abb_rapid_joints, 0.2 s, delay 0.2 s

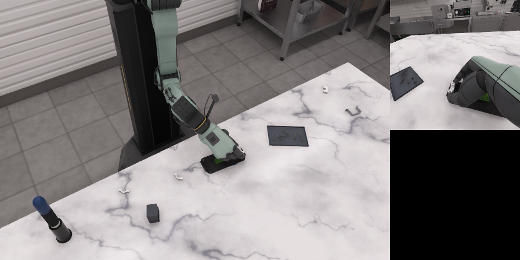R joints 18 -11 130 37 -81 11, 487 57 28, 9 62 -78, 99 -14 1, 17, tips 19 31 148, 20 80 150, 8 54 76, -13 51 68. Torso joints 514. Camera 1016 -461 996, -55 34 -76, 53 85 0
MoveAbsJ [17.5,-11.2,130.2,36.8,-81.3,11.2], vmax, fine, tool0;
g_MoveTo 16.6;
Set_thumb [19.2,31.4,148.4];
Set_index [20.2,80.5,149.8];
Set_middle [8.4,53.8,75.9];
Set_ring [-13.4,51.3,67.6];
Set_torso [514.2];

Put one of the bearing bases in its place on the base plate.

MoveAbsJ [17.4,-11.2,130.1,36.7,-81.2,11.2], vmax, fine, tool0;
g_MoveTo 20.1;
Set_thumb [19.0,28.8,148.7];
Set_index [20.1,82.8,149.9];
Set_middle [8.4,53.6,76.1];
Set_ring [-13.3,50.8,67.8];
